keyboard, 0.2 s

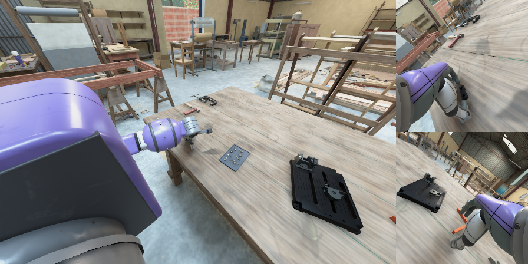R 499 374 -31, 16 97 20, 56 -26 79, 70, tips 15 4 125, 24 89 125, 6 89 126, -10 40 66. L -37 512 520, 1 100 0, 23 0 -97, 29, tips 16 -16 107, 16 -77 108, 6 -44 75, -10 -40 66. Base. Head 51 39. Camera 517, 0 64 77, 100 0 0

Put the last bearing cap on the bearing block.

L> f4 w1 x1
